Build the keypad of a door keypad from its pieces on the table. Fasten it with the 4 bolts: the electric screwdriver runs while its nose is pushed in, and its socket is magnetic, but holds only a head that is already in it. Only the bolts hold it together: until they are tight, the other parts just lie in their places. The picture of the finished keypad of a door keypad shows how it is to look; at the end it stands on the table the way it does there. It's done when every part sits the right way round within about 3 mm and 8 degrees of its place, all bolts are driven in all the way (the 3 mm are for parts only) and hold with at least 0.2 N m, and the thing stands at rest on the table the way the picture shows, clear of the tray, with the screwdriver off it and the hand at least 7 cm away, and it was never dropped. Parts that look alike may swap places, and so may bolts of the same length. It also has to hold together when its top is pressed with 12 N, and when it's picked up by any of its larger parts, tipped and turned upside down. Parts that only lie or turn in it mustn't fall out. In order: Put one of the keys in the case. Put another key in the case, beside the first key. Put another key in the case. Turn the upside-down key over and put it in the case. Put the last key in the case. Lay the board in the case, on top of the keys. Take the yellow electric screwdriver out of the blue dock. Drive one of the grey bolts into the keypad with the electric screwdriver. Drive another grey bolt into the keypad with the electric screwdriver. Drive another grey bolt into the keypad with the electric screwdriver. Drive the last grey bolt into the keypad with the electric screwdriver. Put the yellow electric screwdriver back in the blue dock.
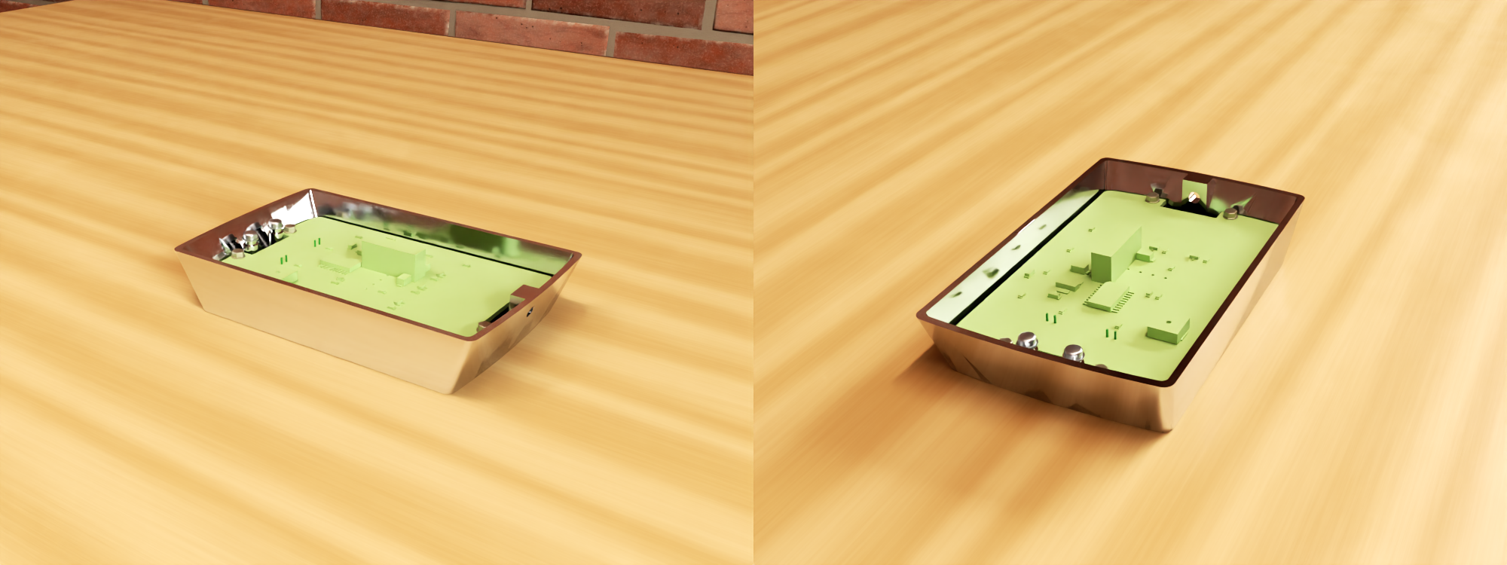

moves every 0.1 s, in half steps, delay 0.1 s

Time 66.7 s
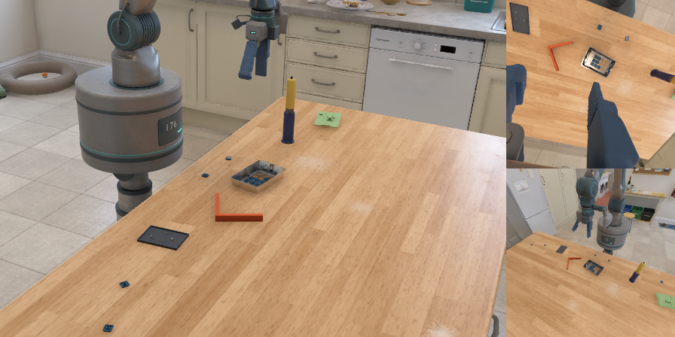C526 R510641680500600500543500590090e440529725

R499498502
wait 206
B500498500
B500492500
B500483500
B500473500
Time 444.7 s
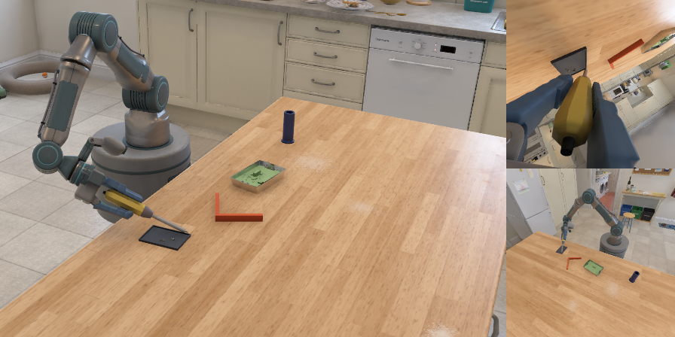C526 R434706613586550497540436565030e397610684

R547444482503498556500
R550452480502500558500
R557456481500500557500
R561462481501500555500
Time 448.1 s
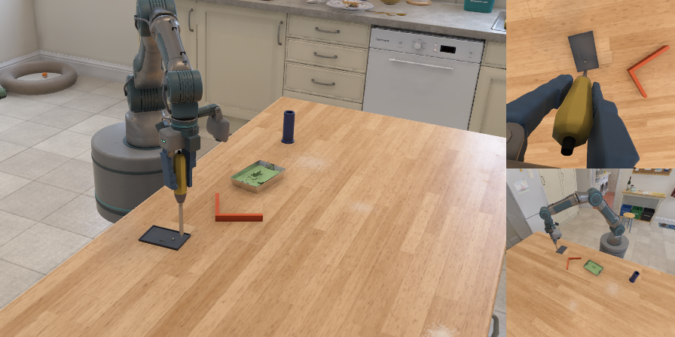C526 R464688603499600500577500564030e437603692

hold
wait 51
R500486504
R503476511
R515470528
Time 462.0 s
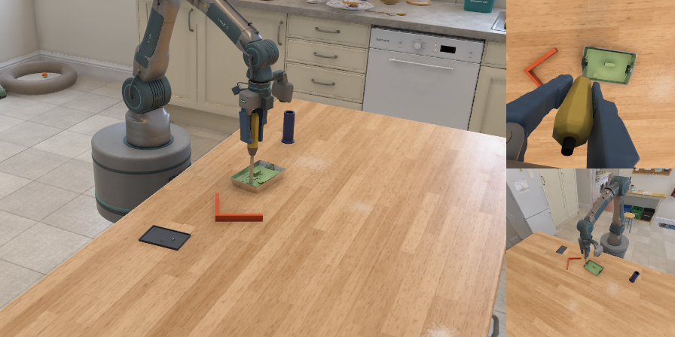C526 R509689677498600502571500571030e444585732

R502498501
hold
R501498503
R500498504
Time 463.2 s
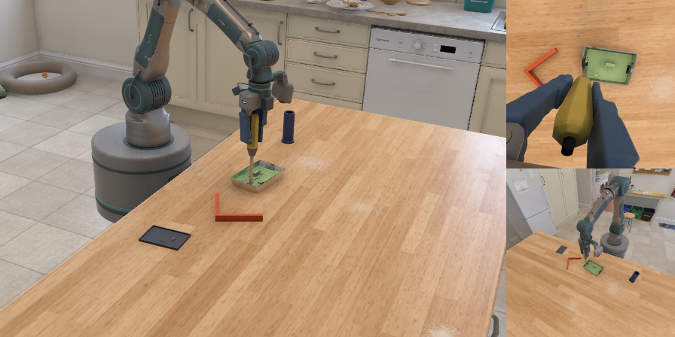C526 R509689677498600502571500571030e444585732

hold
hold
hold
hold
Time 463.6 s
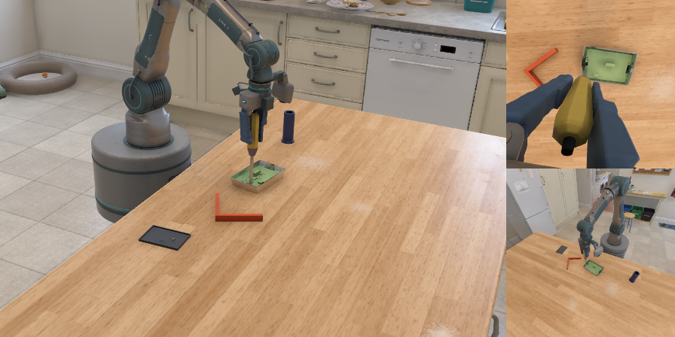C526 R509689677498600501571501571030e444585732

hold
hold
hold
R500496500
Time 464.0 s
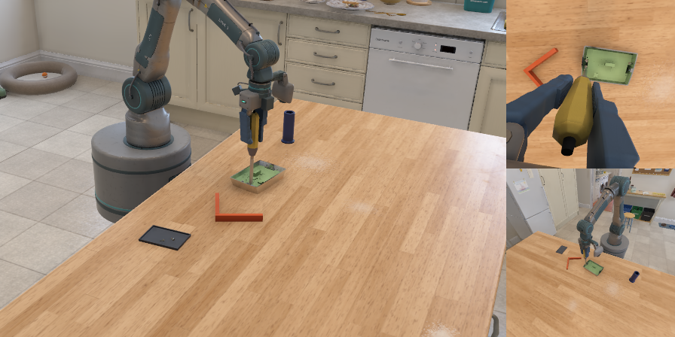C526 R509689677498600501571500571030e444585732

R500498500
R499500502
hold
R499498502
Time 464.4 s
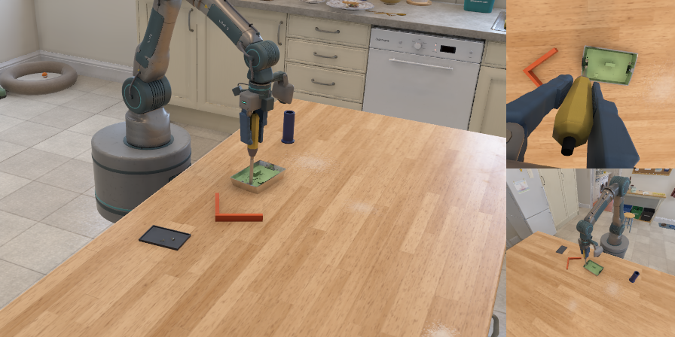C526 R509690677498600502571500571030e444585732

R499498502
R499500502
R499500502
hold
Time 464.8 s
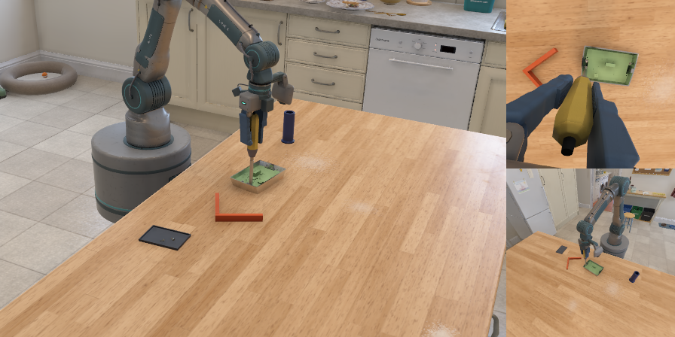C526 R509690677498600502571500571030e444585732

R501498503
R501500503
hold
R499496502
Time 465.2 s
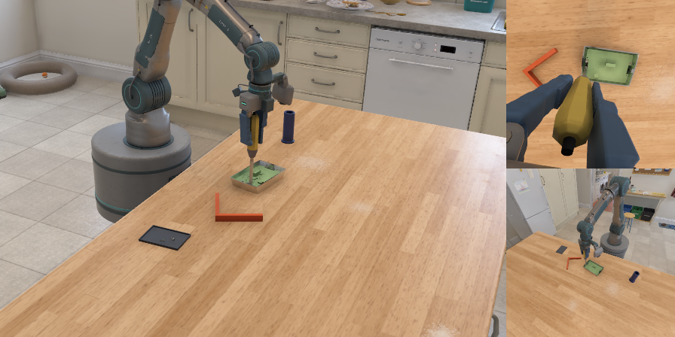C526 R509691677497600501571501570030e445586732

hold
hold
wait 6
R502498501
R500502500
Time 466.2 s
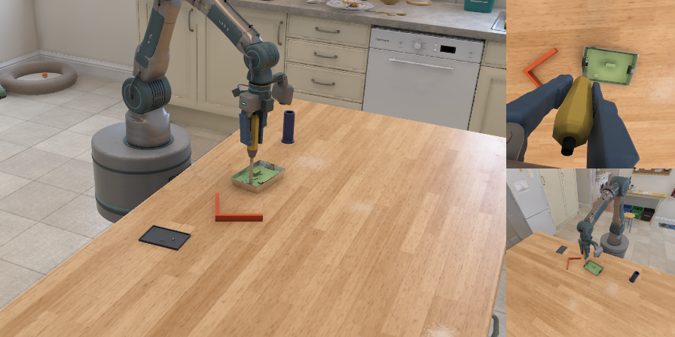C526 R509691677498600501571501571030e445585732

R500504500
hold
hold
R499504502
hold
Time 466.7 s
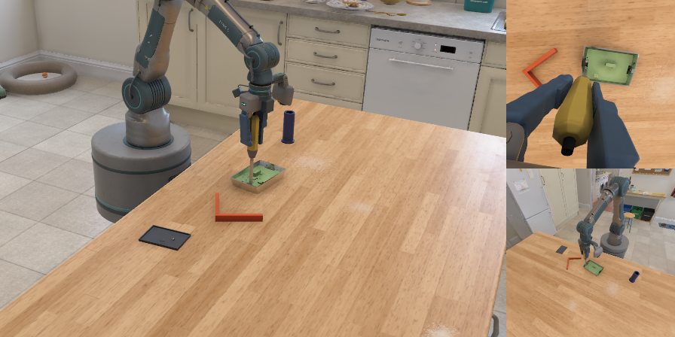C526 R509691677497600502571501570030e445586731

R499504502
R500504500
hold
hold
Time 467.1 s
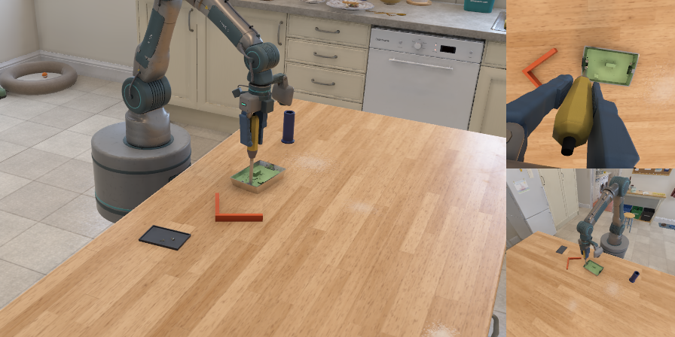C526 R509691677497600502571501570030e445586731

R499504502
hold
hold
R500504500
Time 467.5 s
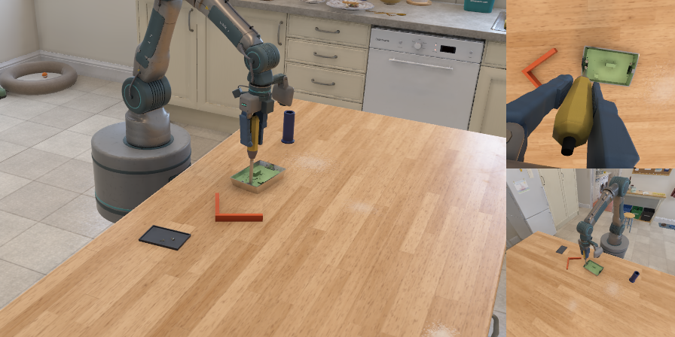C526 R509691677497600502571501570030e445586731

hold
hold
R499504502
hold
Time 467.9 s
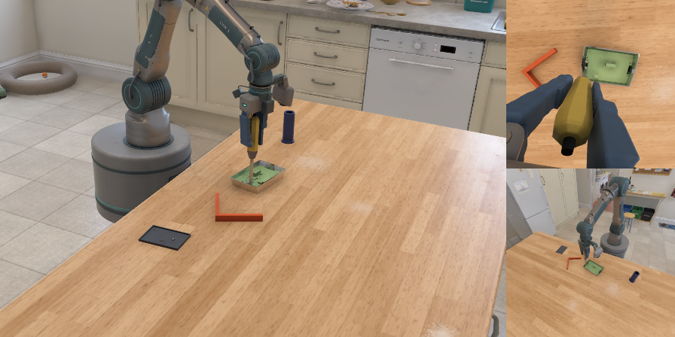C526 R509691677497600502571501571030e445586731

hold
hold
R500504500
hold
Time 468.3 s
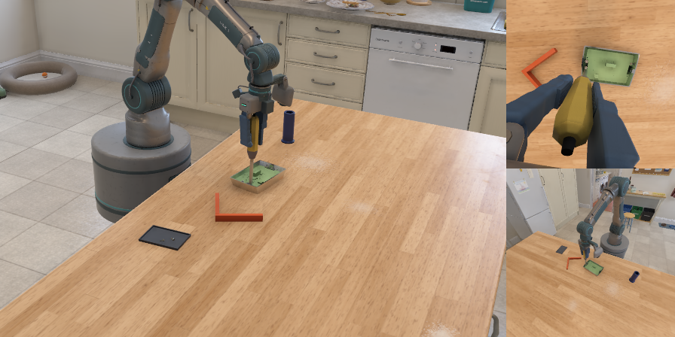C526 R509692677497600502571501571030e445586731

hold
R499504502
hold
hold
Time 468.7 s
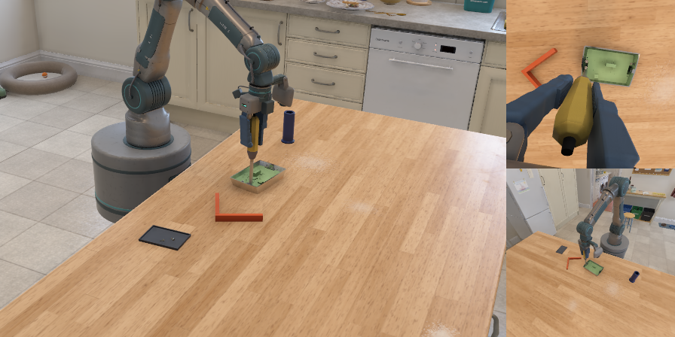C526 R509692677497600502571501571030e445586731

R500504500
hold
hold
R499504502
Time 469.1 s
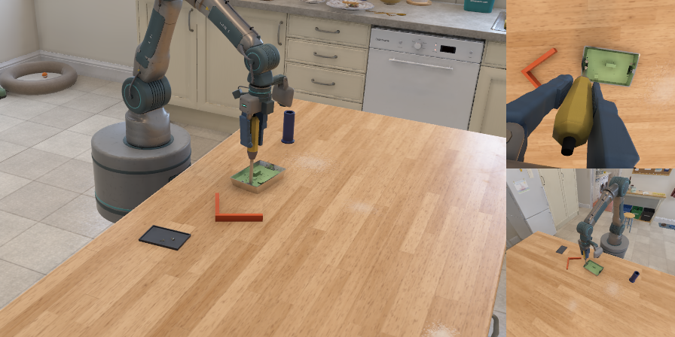C526 R509692677497600502571501571030e445586731

hold
hold
R500504500
R500506500499502497500
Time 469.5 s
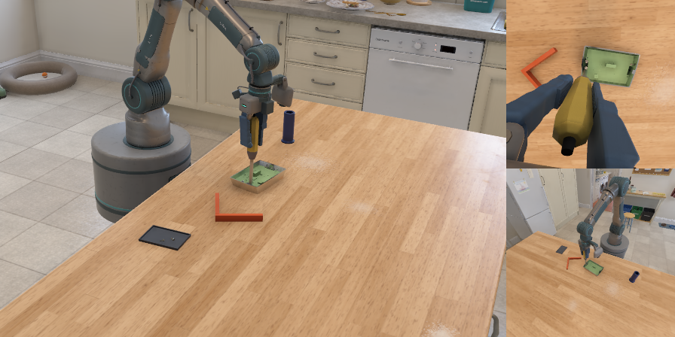C526 R509692677497600502570501571030e445586731

hold
hold
hold
hold
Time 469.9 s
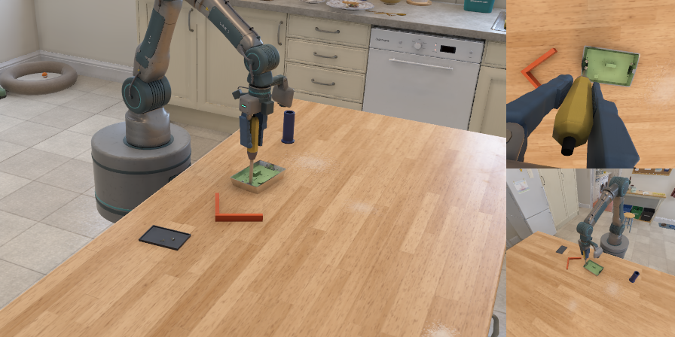C526 R509692677497600502571501570030e445586731

hold
hold
hold
hold
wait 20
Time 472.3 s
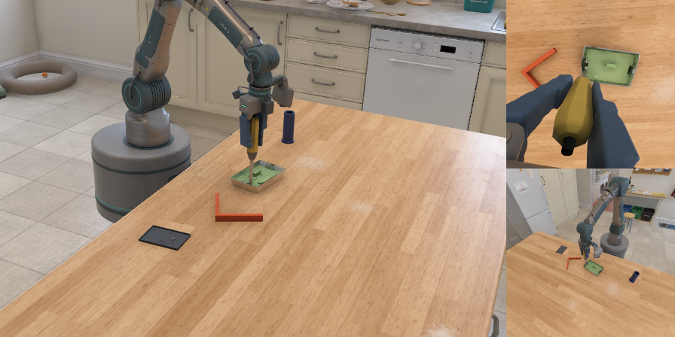C526 R509692677497600502571501570030e446586731

hold
hold
hold
hold
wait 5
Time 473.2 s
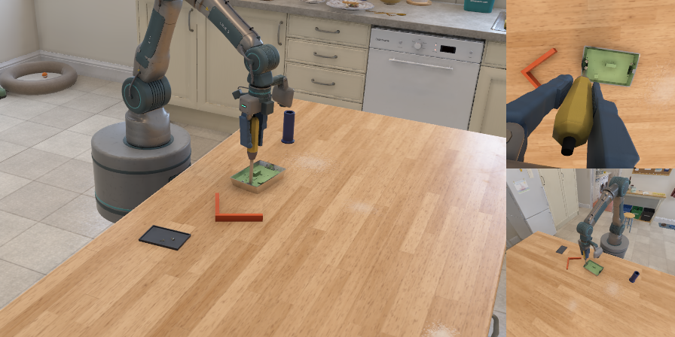C526 R509692677497600502571501570030e446586731

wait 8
R500500500
R501500506496500500500
R505502515487500502500
R507506526479500503500
R510506532474498505500
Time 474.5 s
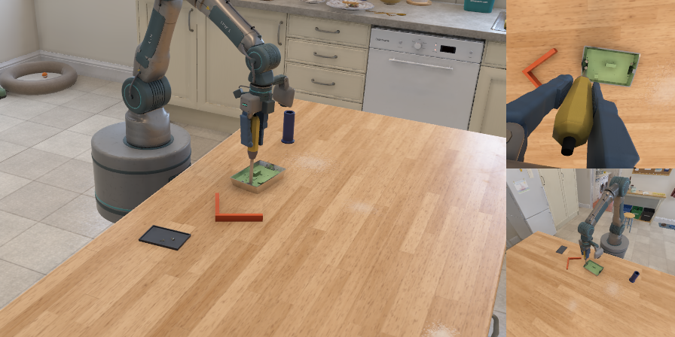C526 R509692678496600498571504570030e445586732

R510508532474498507500
R511510531474500507500
R510512525477500507500
R508508521483498504500
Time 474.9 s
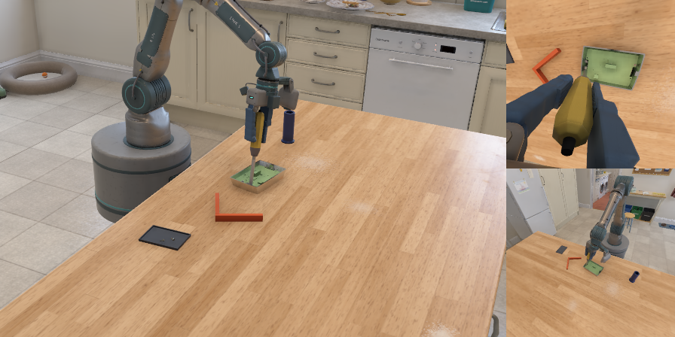C526 R511693685489597478570523567030e446585739

R503506514490498501500
R500500507494498499500
R498490499500498496500
R495478492509498494500
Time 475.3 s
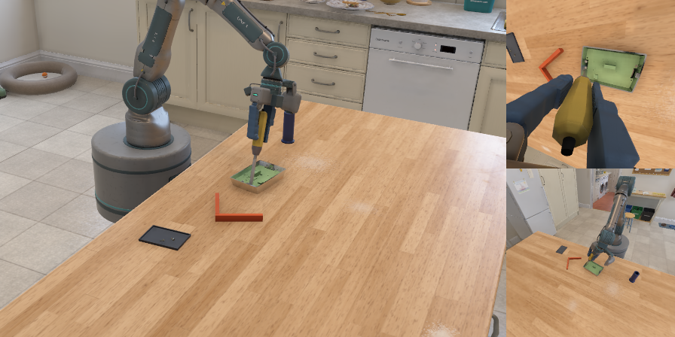C526 R513694688486594469569532565030e448585741

R492464486514500492500
R489456479517500492500
R489458476516500493500
R485472474511500497500
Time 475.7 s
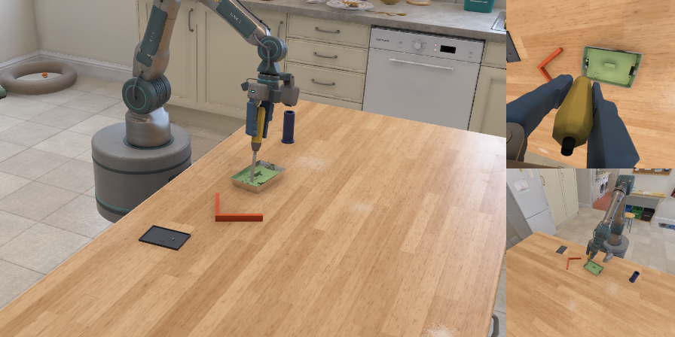C526 R512689685491597477570523568030e443583741

R476484466
R460490447503500499500
R446488428504500498500
R436488413506500499500
